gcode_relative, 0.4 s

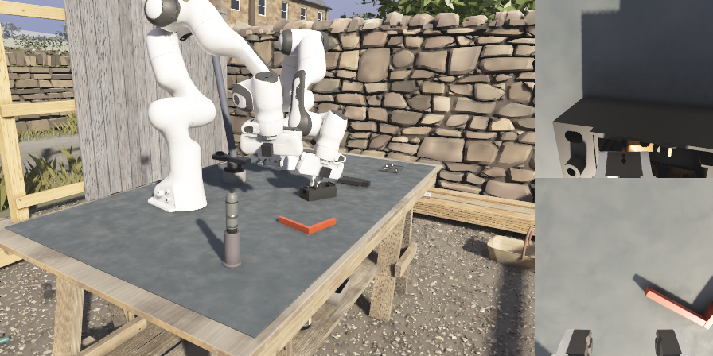R 378 -288 192, -6 25 -97, 97 26 1, 40. L 395 -6 56, -24 -14 -96, 46 86 -24, 0. Camera 1057 -1378 490, -52 81 -27, 84 54 2

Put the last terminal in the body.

T2 G91 G1 X-0.4 Y1.3 Z-4.1 A0.0 B0.0 C0.0 S0.0
